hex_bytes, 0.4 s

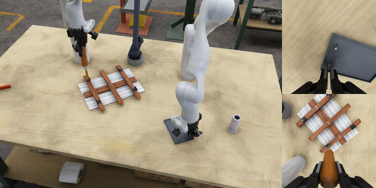R -296 776 1076, 0 100 -1, -23 -1 -97, 30. L 232 978 714, 16 98 12, -59 0 81, 5. Camera 1014, 0 71 70, 100 0 0

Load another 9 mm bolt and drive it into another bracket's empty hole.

7FC7FA844800800801FFF82C822822800800801E8F
